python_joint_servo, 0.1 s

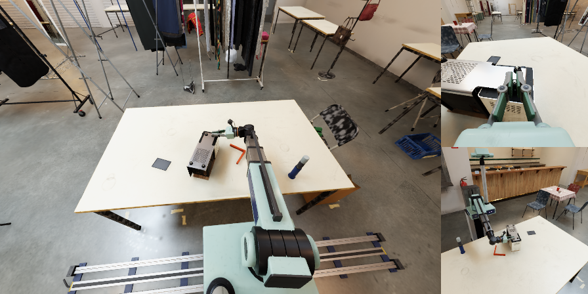R joints 7 74 101 99 81 -85 74, 718 144 944, 17 97 -18, 99 -17 2, 6. Torso joints 674. Base. Camera 30 163 1658, 62 -5 -78, -9 -100 0
arm.servo_j([0.120, 1.296, 0.101, 0.099, 1.408, -1.478, 1.293])
arm.gripper.move(0.006)
torso.move(0.674)
base.move(0.000, 0.000, 0.000)

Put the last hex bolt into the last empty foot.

pass
